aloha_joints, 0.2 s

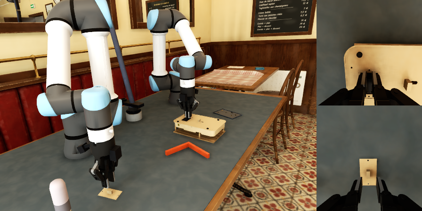R joints -41 -4 141 137 90 123, 401 -535 822, -1 0 -100, -28 96 1, 27. L joints 35 10 121 129 91 125, 365 45 848, -1 2 -100, 100 0 -1, 9. Camera 913 -887 1257, -59 74 -32, 79 61 -6
[0.614, 0.166, 2.103, 2.250, 1.583, 2.189, 0.11, -0.712, -0.071, 2.458, 2.385, 1.569, 2.149, 0.31]

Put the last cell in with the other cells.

[0.614, 0.166, 2.103, 2.250, 1.583, 2.189, 0.28, -0.712, -0.071, 2.458, 2.385, 1.569, 2.149, 0.31]
